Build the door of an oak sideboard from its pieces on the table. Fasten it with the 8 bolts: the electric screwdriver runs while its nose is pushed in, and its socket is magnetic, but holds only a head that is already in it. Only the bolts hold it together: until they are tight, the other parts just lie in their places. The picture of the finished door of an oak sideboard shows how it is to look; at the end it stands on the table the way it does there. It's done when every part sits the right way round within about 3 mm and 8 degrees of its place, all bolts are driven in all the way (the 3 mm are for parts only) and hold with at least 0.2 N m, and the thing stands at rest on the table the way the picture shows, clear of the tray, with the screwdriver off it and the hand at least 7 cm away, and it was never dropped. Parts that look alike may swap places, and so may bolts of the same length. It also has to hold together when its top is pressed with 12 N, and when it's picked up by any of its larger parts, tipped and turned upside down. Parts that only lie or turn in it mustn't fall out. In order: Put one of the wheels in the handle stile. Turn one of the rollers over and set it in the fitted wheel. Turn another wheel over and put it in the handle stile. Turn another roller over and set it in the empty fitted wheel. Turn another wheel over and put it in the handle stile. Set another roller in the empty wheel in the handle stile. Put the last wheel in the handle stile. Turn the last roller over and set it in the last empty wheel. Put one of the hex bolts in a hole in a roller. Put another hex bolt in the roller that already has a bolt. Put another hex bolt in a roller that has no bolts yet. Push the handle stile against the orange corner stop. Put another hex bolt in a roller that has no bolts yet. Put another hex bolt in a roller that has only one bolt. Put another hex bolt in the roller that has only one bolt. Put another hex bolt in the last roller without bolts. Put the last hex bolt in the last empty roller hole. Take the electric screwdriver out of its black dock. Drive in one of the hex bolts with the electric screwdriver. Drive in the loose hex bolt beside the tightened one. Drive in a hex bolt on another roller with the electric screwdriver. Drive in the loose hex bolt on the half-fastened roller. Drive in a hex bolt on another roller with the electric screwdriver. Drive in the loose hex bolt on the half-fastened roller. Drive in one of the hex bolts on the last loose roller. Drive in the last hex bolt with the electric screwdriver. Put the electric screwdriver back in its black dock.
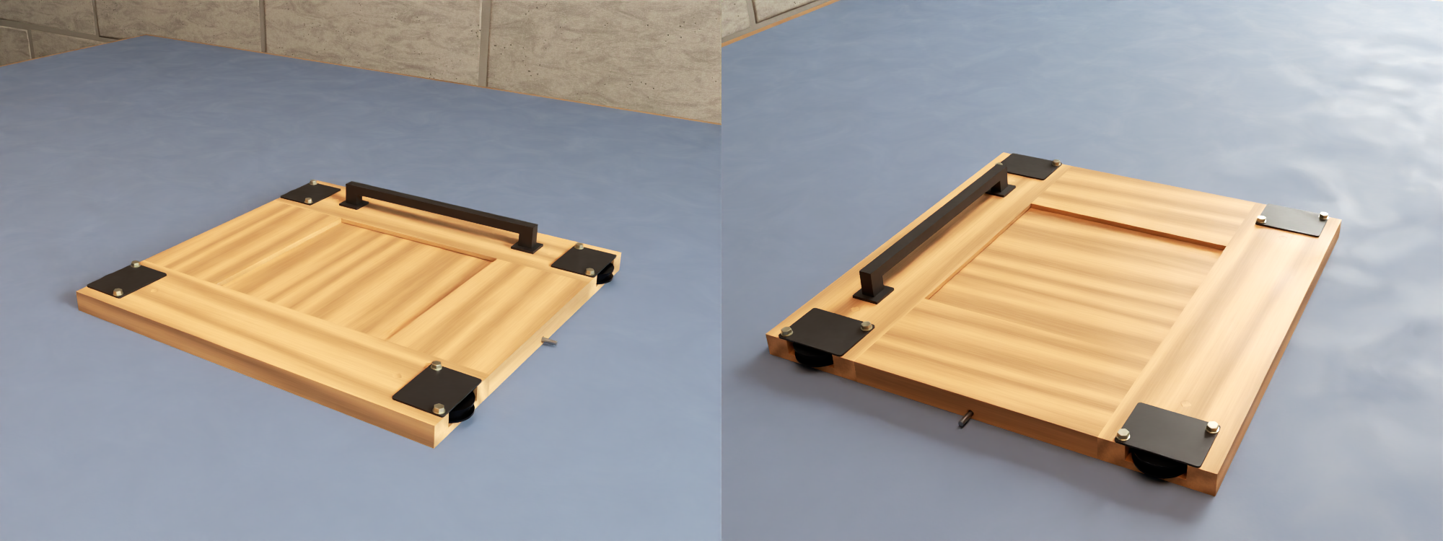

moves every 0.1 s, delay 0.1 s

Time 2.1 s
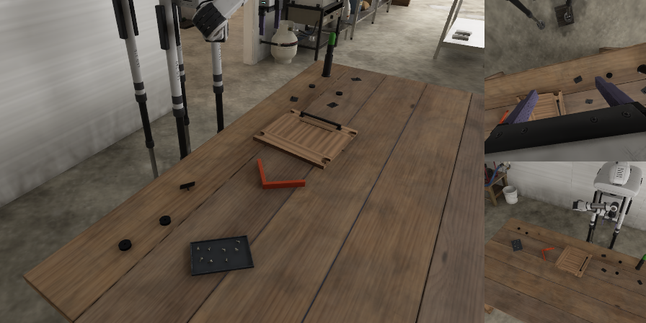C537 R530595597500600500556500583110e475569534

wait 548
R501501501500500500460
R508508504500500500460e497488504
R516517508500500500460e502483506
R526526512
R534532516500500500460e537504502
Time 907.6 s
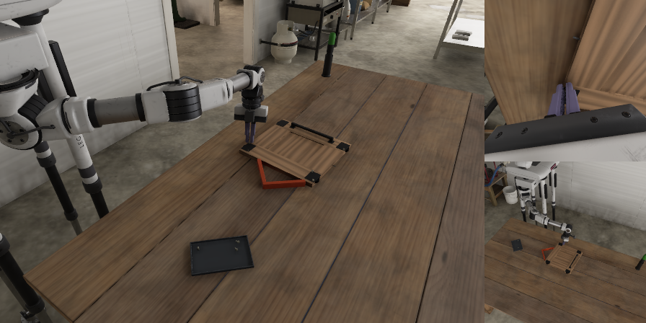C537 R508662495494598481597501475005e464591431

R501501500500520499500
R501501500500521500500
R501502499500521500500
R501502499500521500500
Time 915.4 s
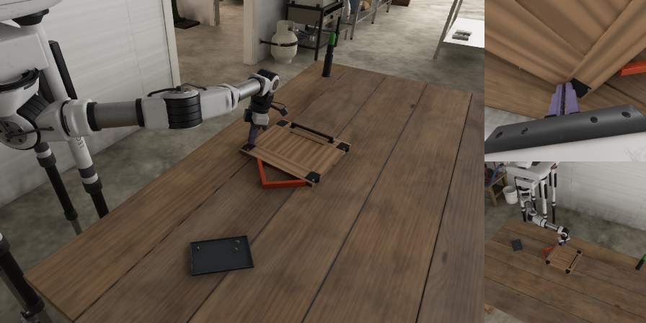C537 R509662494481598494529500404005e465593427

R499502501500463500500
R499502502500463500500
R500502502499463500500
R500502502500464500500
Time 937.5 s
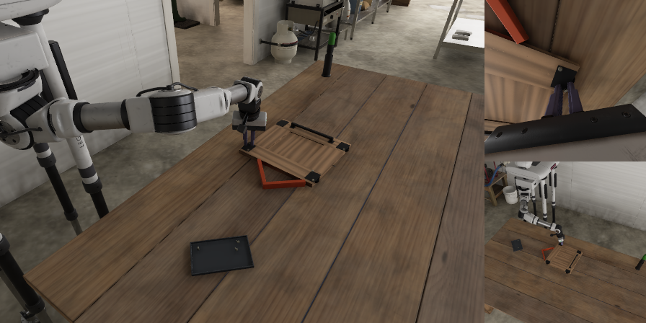C537 R508663492501598519400499507012e464583404

hold
hold
hold
hold
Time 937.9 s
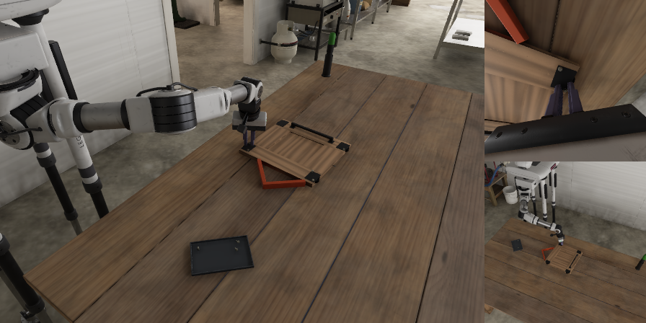C537 R508663492501598519400499507012e464583404

hold
hold
hold
hold
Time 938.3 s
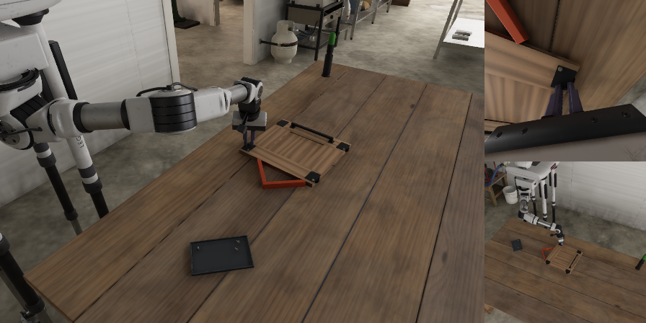C537 R508663492501598519400499507012e464583404

hold
hold
hold
hold
hold
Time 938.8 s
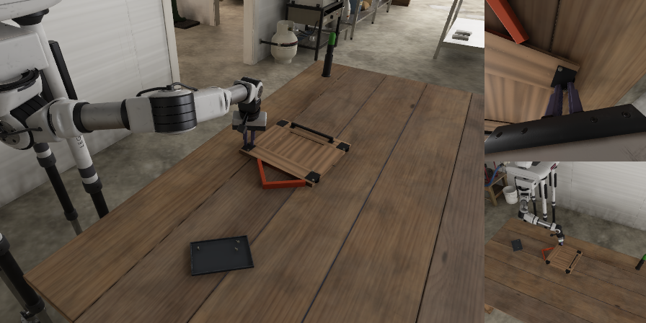C537 R508663492501598519400499507012e464583404

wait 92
R500494500
R500487499
R499482497500498500500
R498483492499496500503
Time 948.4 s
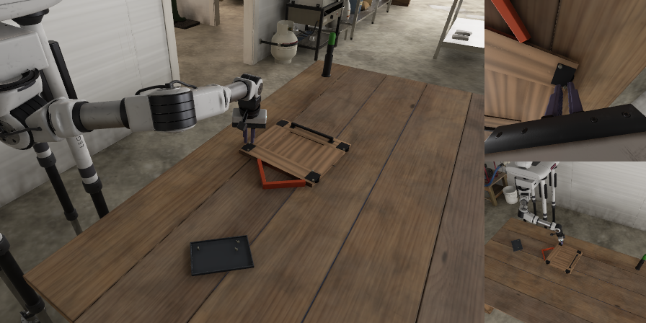C537 R507658492501598519400499506012e464581404

R495485480498489500500
R491488466496482500500
R489489454495476499500
R487490449494472499503
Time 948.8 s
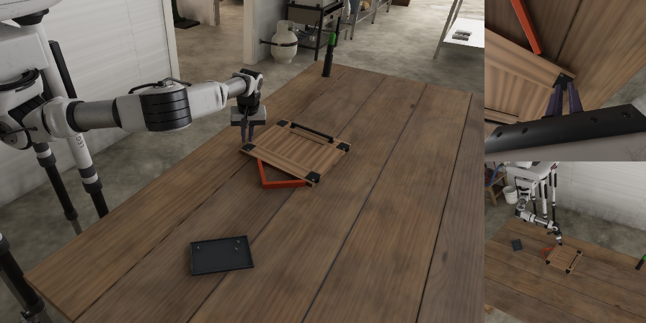C537 R504653479498599514401500483015e462577394

R487492449494469498495
R488494451494466498500
R489495454494464497500
R489496458494464496505
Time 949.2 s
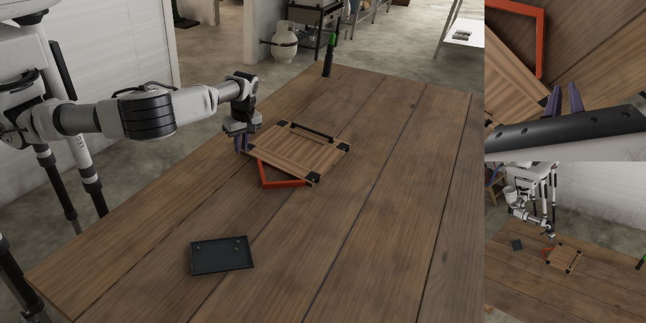C537 R500650461496600506416500446014e458573383

R489497461494464495500
R489498462495464495500
R490498464496464494500
R492498466497464494500
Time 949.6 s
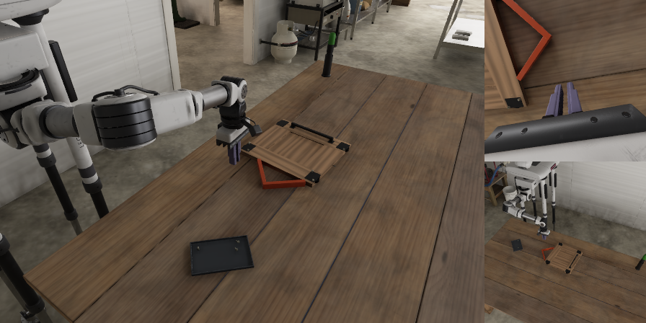C537 R495649443504600498460500409010e449569368

R492498467498463493500
R493499468499463493500
R493501469500464493500
R493502470501464493500
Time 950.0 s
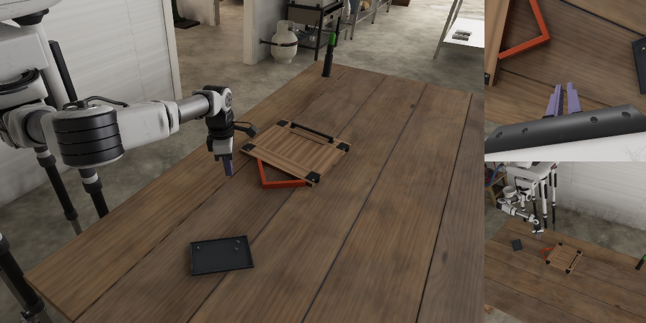C537 R491649430515599501511500401010e438569354

R492502470502464492500
R491501469504464492500
R491502468505465492500
R491503466507465491500
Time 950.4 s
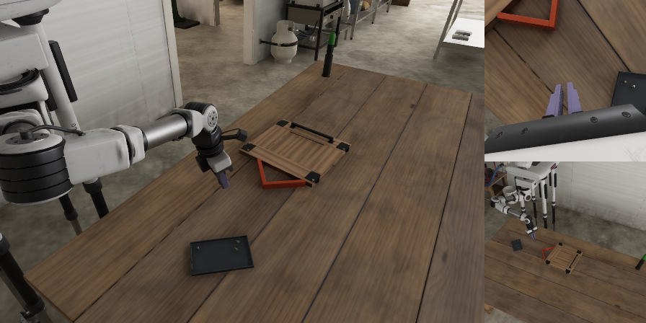C537 R488649418522596516558500418010e421575338

R491503464509465491500
R491503463512466491500
R492505462514467491500e449555479
R491508460517468492500
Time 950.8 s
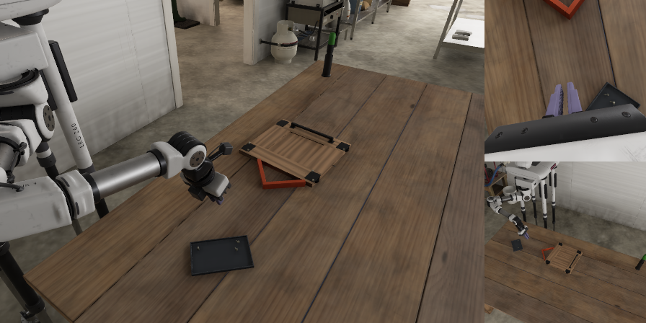C537 R484650403521589541589501454010e398592327

R490511458520470493500
R490512457523472494500
R489513458525474496500
R489513460525477498500
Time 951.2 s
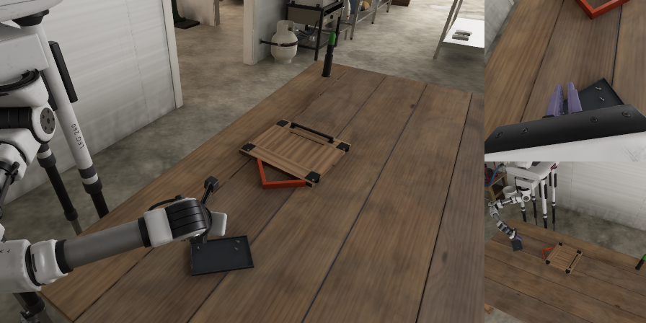C537 R480655385505569572600500493010e388616327

R490512466522481500500
R492510473517484501500
R494507481512488502500
R496504487508491502500
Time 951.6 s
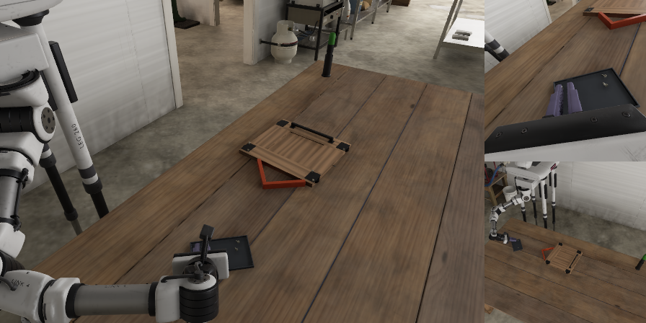C537 R476659373487547587599499515010e394625331

R498502493
hold
hold
hold
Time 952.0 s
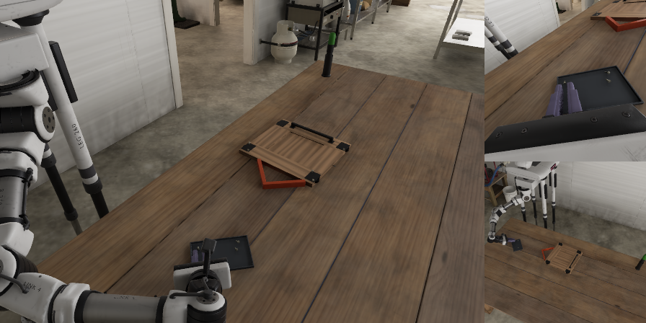C537 R476659371483544588598500519010e396625332

hold
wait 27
R499500501
R499502505
R498504510500499500500
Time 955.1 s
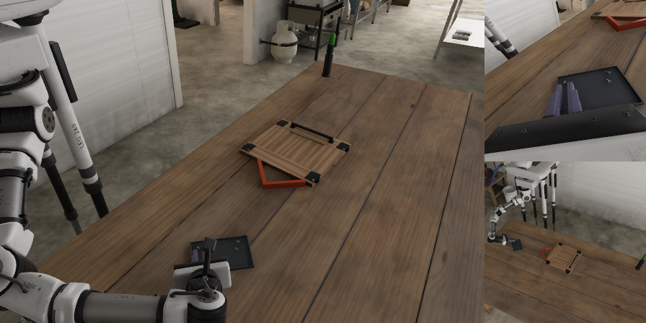C537 R476660372483545588598500519010e396625332

R497506514
R496506514500499500500
R496506513
R496505511
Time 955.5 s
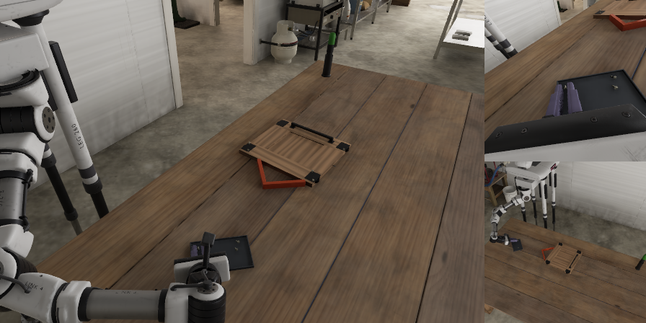C537 R474662378482545588598500520010e395628332

R498505507
R499505502
R500504500
hold
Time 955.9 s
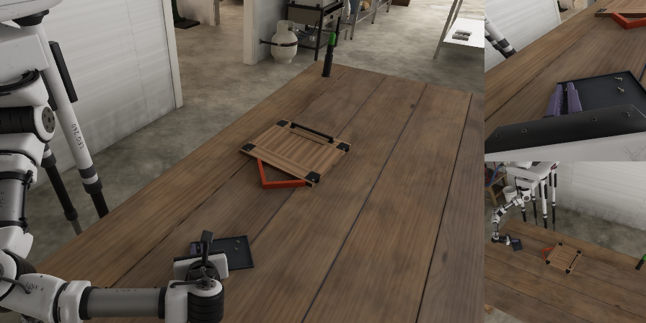C537 R474664379482544588598500520010e394629333

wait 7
R501502500
R501504501
R500504501
R499500500
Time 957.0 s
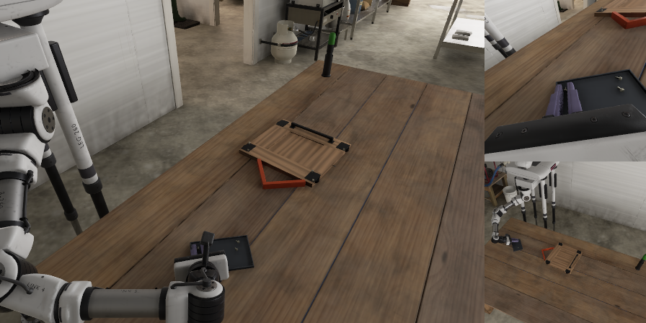C537 R474664379482544588598500520010e395629333

hold
hold
hold
hold
hold
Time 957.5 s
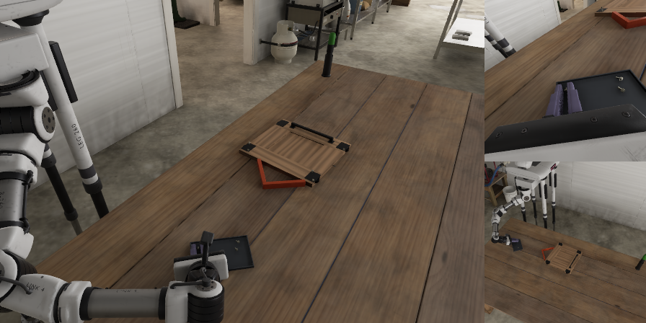C537 R474664379482544588598500520010e394629333

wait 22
R500500500500500500497
hold
R500500500500499500497
R500500500500499500497
R500500500500500500500
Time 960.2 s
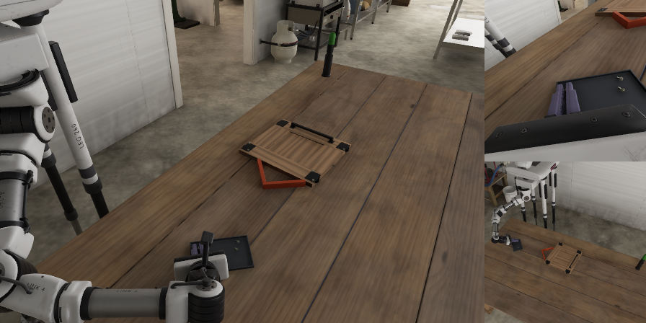C537 R474664379481544588598500521006e395629333

hold
R500500500500500500504
hold
hold
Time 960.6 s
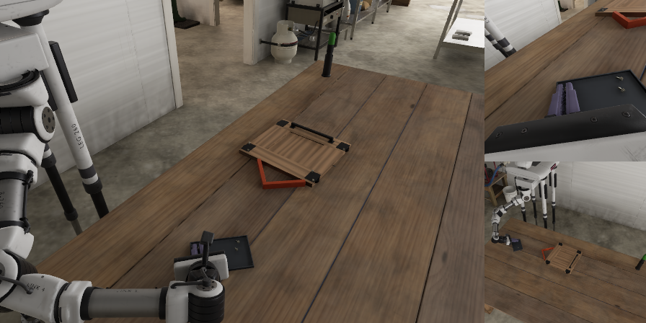C537 R474664379481544588598500521005e395629333

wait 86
R500496500
R500488500
R499483496499505500500
R497482489496512499500
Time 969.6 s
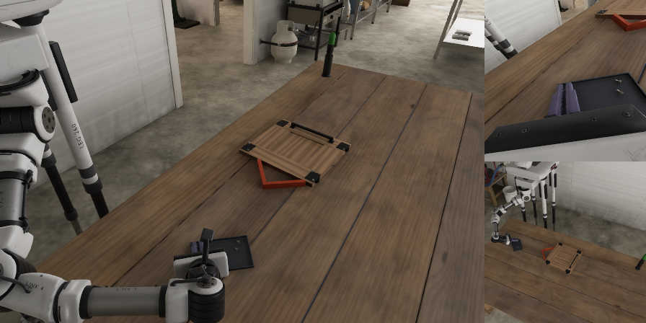C537 R474660379483545588598500519005e393627332

R494484481493521499500
R492485473490529500500
R491487468489535502500
R491489466488537503500
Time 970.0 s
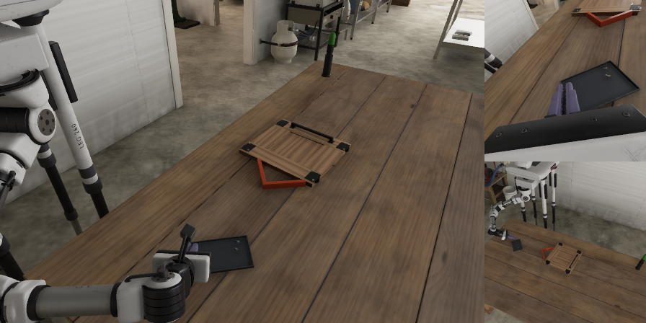C537 R471654369515556581598501481005e372623328

R491490466488537504500
R491491466489537505500
R491493465490537507500e455463503
R491494465491537509500
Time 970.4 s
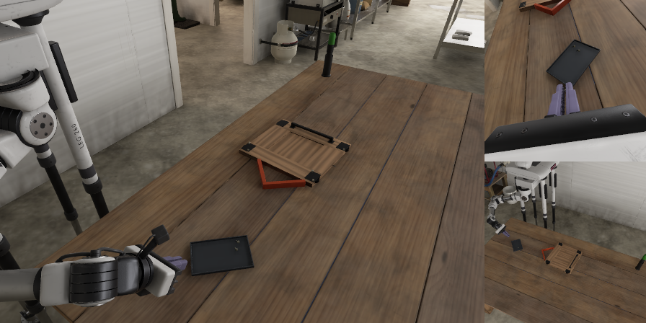C537 R467651355547570554575500434005e349612329

R492495465492537510500
R492496466493537511500
R491497466495537511500
R491497466496537512500
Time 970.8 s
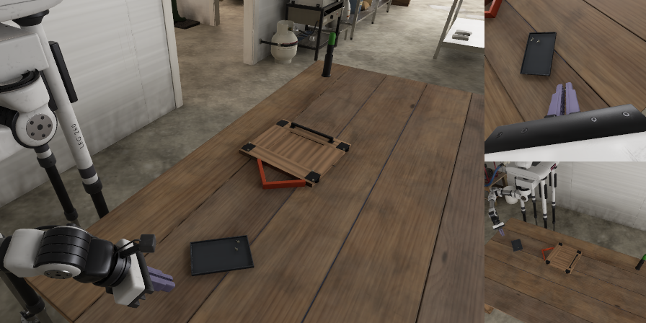C537 R463649341554582519531501405005e342591330

R491498466498537513500e510456501
R492499466500537513500
R492500466502537513500
R492500465503537513500
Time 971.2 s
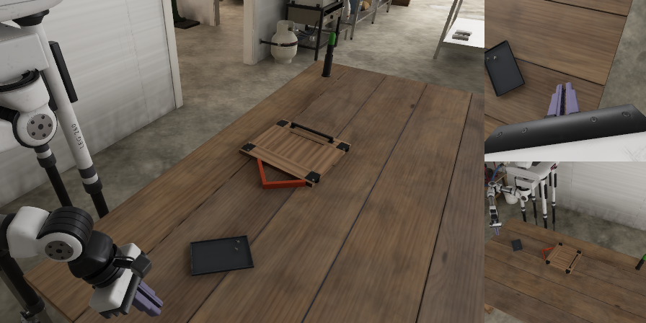C537 R460649327541591493480501402005e348575330

R492501465504537512500
R492502466505538511500
R491503466507538510500
R491503466509537509500
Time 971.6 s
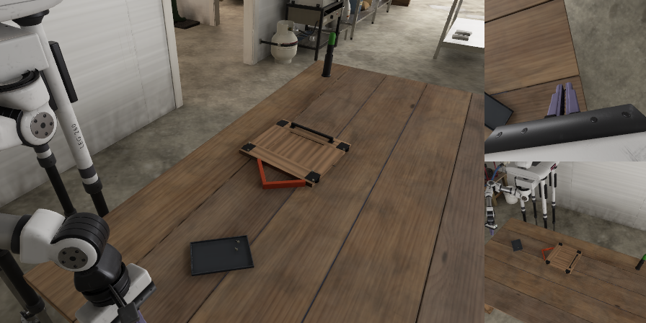C537 R456649313519597484432501426005e358569329

R490503467510536508500
R490504467511536507500
R490505467511537506500
R490506467512537504500
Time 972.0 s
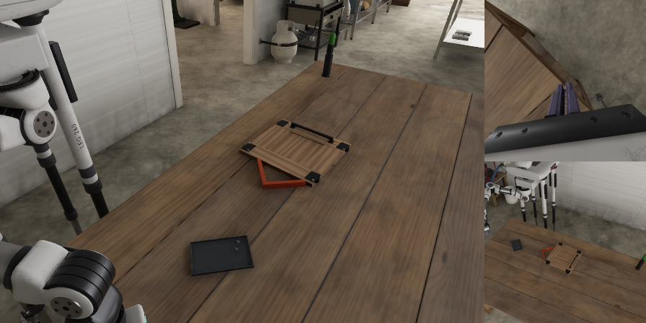C537 R452651299503600494405501470005e366571327

R492505468512536502500
R492506468511535500500
R493506470510531499500
R494506475509526498500
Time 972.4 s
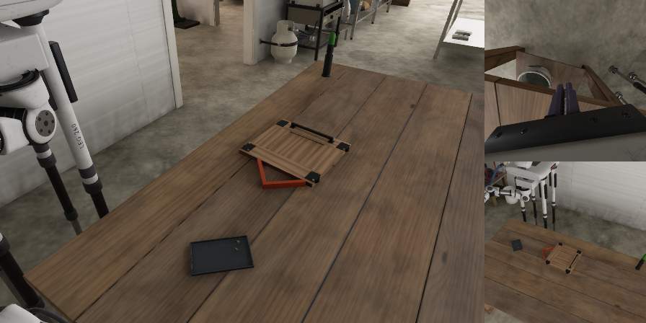C537 R449653286502599510402500519005e371578325

R496504481506520498500
R497502487504514499500
R498501493502508499500
R499501497
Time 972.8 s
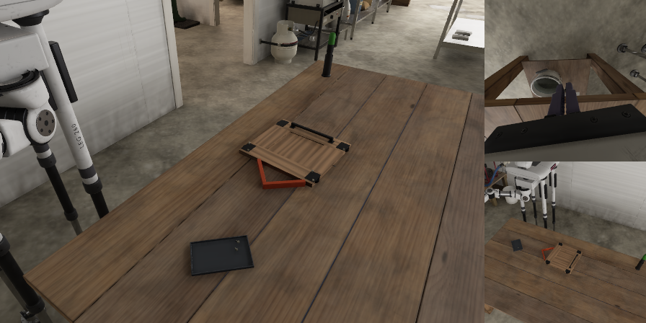C537 R447654280507598516409500540005e372581325

R500500499500501500500
hold
hold
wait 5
B500501500
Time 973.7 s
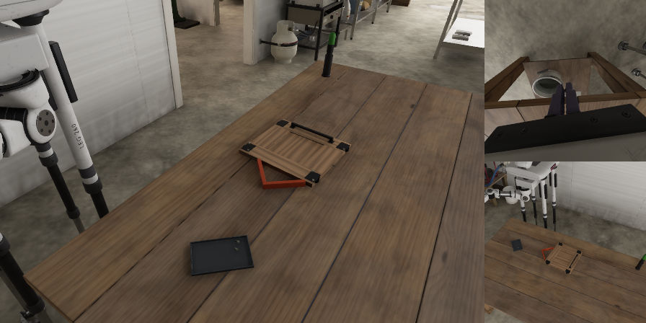C537 R447654280507598516409500541005e372581325

B500503500
B500505500
B500506500
B500508500
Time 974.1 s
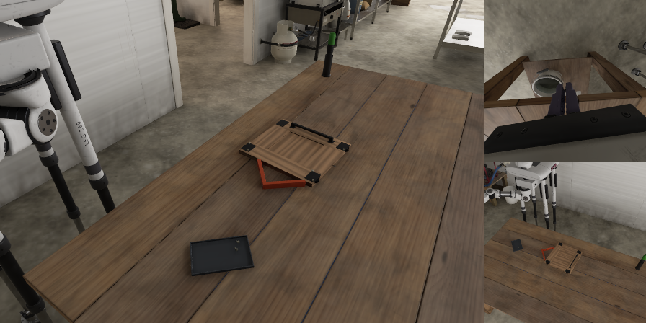C537 R448654281507598516409500541005e373581326

B500510500
B500513500
B500514500
B500516500
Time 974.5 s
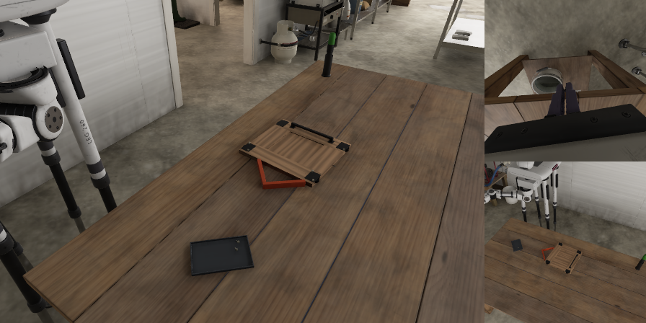C537 R451654285507598516409500541005e376581330

B500518500
B500520500
B500521500
B500523500
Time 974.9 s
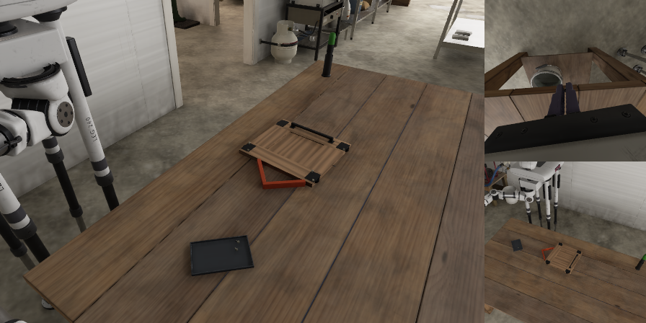C537 R456654292507598516409500541005e380581337

B500525500
B500527500
B500528500
B500530499
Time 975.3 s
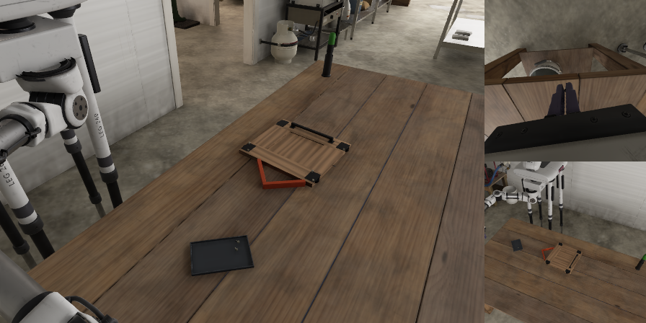C537 R462654301507598516409500541005e386581346

B500531499
B500533500
B500534500
B500536500
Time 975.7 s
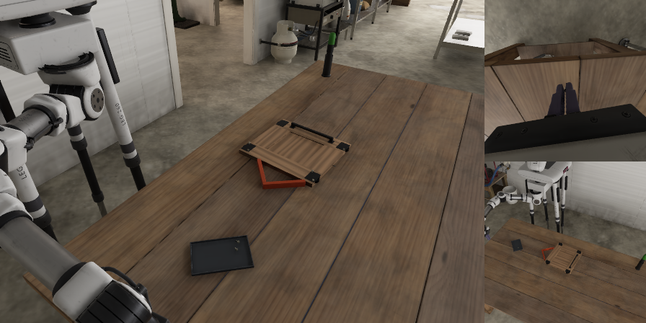C537 R468654310507598516409500541005e392581354

B500537500
B500538500
B500539500
B500541500
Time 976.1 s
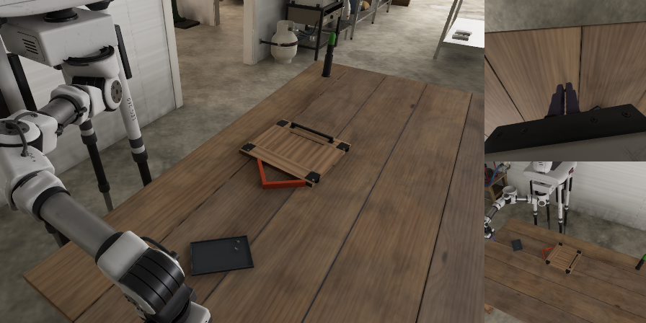C537 R477654324507598516409500541005e402581370

B500542500
B500543499
B500544499
B500545500
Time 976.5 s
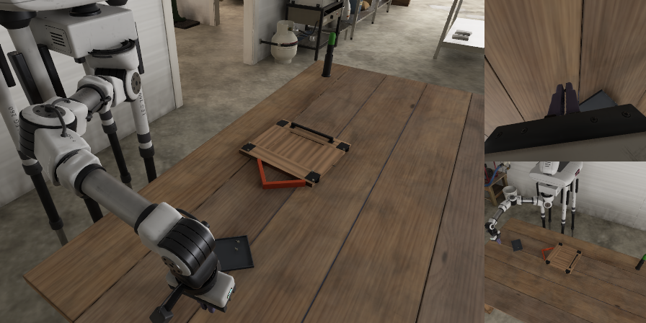C537 R487654339507598516409500542005e412581384

B500545500
B500546500
B500547500
B500547500
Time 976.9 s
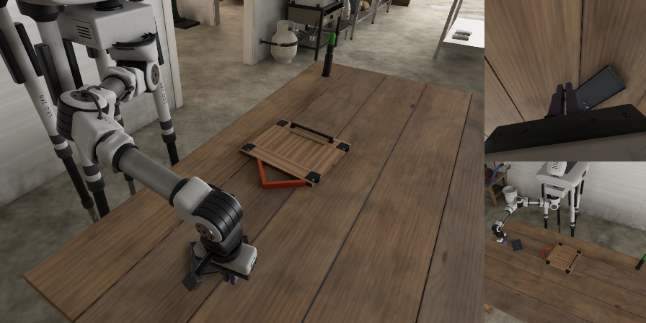C537 R498654354507598516409500541005e423581400

B500548500
B500548500
B500549500
B500549499
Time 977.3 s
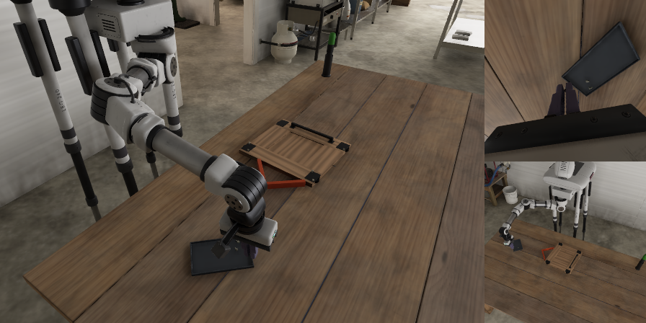C537 R509654371507598516409500541005e434581416

B500550499
B500550500
B500550500
B500549500
